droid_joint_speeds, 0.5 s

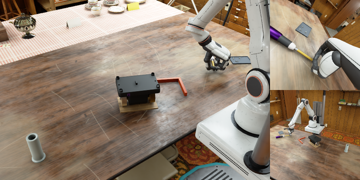R joints 15 26 115 -60 74 119, 452 -245 8, -1 -1 -100, -64 -77 2, 0, tips 25 59 155, 27 75 156, 10 64 89, -14 61 80, -31 59 72. Torso joints 428. Camera -270 785 766, 66 -46 -60, -58 -82 0

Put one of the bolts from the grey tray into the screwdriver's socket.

[0.00, -0.17, 0.28, -0.06, -0.41, 0.51, 1.00, 0.000, 0.000, 0.000, -0.002, 0.002, 0.001, 0.000, 0.000, 0.002, 0.000, 0.000, 0.000, 0.000, 0.000, 0.000, 0.000]
